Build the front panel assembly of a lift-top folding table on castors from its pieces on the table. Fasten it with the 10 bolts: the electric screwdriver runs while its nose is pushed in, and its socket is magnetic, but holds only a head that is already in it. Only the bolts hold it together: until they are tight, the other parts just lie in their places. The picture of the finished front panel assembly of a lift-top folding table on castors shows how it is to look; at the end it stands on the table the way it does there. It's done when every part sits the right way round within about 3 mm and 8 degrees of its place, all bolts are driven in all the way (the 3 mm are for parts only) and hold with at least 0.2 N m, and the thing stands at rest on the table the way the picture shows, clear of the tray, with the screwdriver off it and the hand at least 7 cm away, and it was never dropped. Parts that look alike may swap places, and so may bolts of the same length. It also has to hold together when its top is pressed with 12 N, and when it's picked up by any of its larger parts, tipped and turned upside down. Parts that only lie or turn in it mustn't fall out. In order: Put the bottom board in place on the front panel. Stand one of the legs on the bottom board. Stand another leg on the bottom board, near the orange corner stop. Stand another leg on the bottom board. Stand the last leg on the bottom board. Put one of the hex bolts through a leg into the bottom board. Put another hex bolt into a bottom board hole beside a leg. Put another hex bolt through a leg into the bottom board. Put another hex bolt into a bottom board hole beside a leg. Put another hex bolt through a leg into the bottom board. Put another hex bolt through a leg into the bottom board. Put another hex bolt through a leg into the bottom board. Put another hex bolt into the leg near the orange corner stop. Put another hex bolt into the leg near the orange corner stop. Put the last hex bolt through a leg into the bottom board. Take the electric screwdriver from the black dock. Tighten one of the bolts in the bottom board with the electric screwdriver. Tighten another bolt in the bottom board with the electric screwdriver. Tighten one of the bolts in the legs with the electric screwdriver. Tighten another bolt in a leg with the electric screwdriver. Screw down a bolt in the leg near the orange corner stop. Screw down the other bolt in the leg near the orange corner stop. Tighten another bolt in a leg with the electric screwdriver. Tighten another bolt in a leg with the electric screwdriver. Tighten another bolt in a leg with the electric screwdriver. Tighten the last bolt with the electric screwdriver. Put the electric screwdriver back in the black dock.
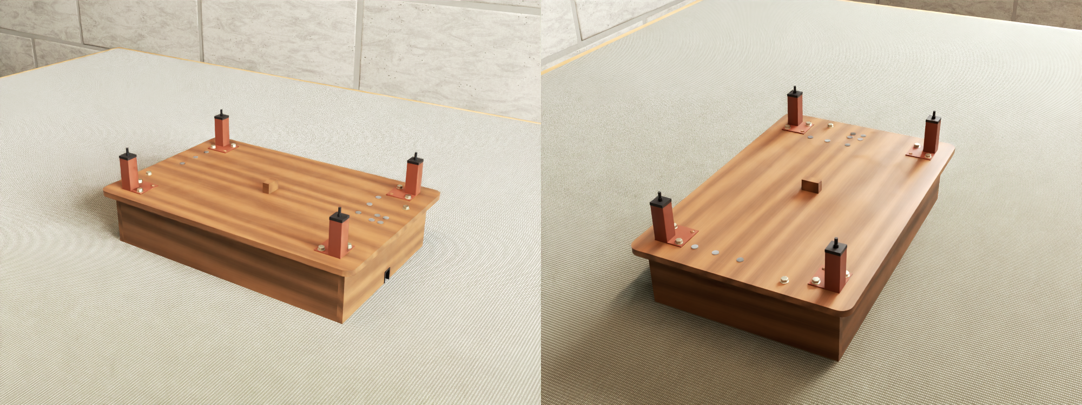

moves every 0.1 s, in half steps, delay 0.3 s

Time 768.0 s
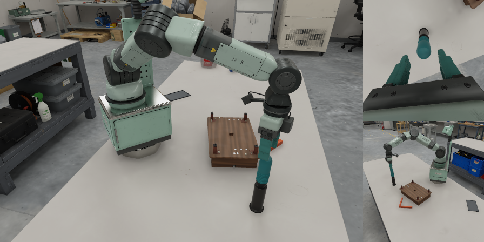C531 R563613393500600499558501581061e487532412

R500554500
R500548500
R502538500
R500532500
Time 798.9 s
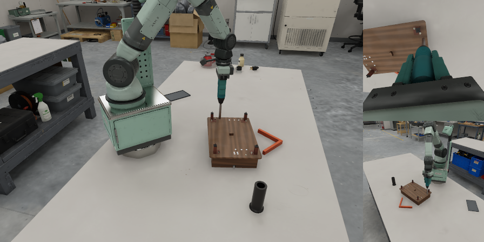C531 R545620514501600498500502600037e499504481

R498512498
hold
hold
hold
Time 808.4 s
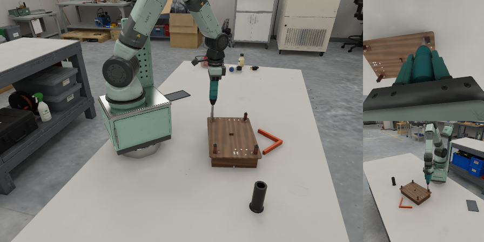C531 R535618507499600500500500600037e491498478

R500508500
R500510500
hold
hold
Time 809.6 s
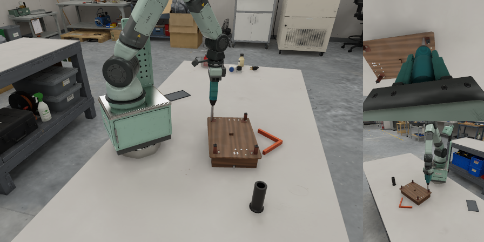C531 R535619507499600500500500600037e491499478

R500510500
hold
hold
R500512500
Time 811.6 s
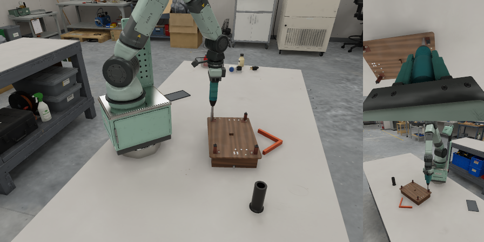C531 R535620508499600500500500600037e492499478

hold
hold
R500510500
hold
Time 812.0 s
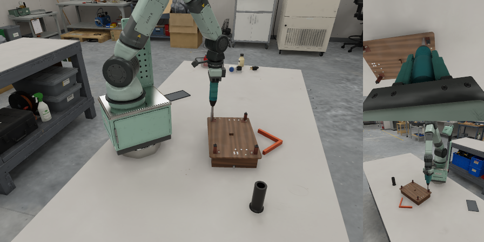C531 R535620507499600500500500600037e492499478

hold
R500512500
hold
R500510500
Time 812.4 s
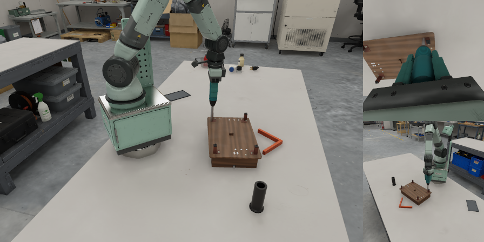C531 R535620507499600500499500600037e492499478

hold
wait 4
Re498500522
hold
hold
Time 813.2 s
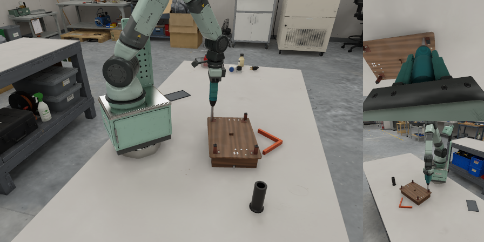C531 R535620508499600500500500600037e492499479

R501504496502500498500
R499496494
R500496486510500500500
R500500474518500501500
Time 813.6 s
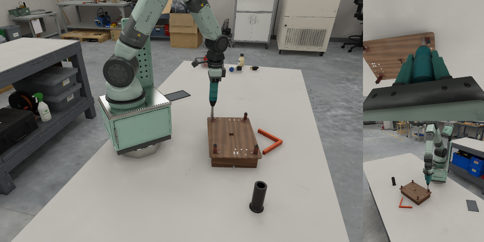C531 R535620507499600500500500600037e491499481

R500504465526500500500
R498508461530500501500
R501510460530500501500
R500512462528500501500
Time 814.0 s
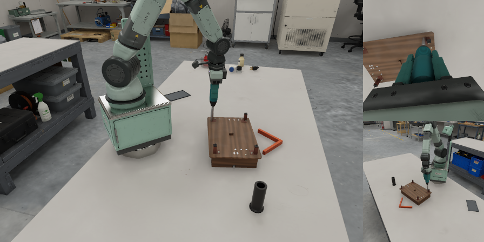C531 R535619502499599515499485599037e490499470

R499510469522502500500
R499506480512502500500
R500500490504500501500
R501494494
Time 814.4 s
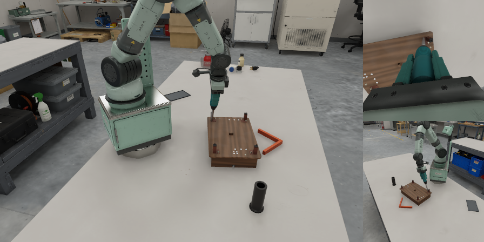C531 R535622494499593538500462593037e490504449

R500486498
R500482502496500499500
R499486504
R500492502
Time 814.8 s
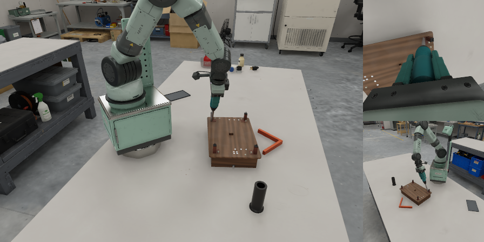C531 R535621493499592539500461592037e489504447

hold
hold
hold
hold
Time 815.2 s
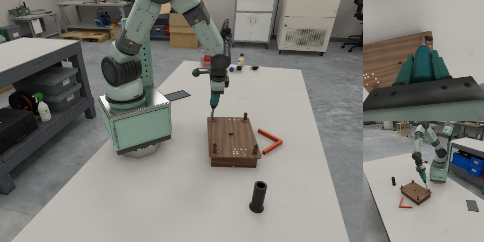C531 R535619493499593538500462593037e488503449

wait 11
R500494502498500500500
R501478508492500499500
R499460518486500500500
R502440527478500498500
R504430537474500500500
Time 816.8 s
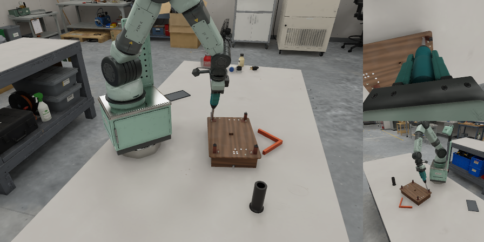C531 R535617494499593535500465593037e487501452

R511432544472500499500
R516450549472500497500
R519484548474500498500
R518514539480500499500
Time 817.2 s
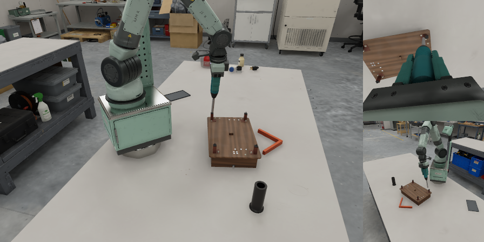C531 R536604502500599517500483599037e479493468

R513522531488500500500
R507516517494500499500
R503508507496500499500
R501502504
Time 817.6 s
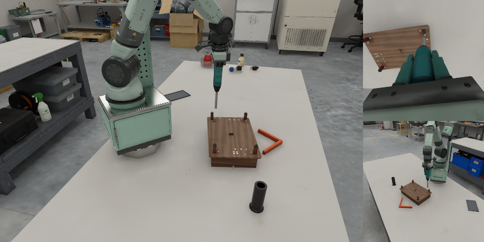C531 R540603510501600502500498600037e483494476

hold
hold
hold
hold
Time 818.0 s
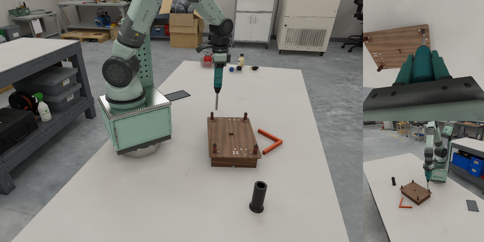C531 R540605512501600499500501600037e486496478

hold
hold
hold
hold
R500498500498500500500
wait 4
R498506502
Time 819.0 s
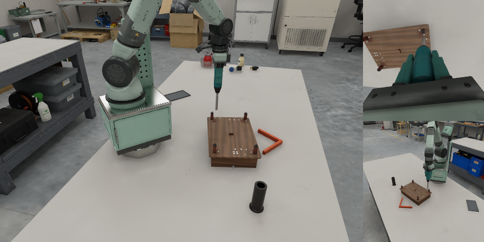C531 R540605512501600499500501600037e486496478

R495522503
R495534503
R495538503
R496534501498502500500
R500522500
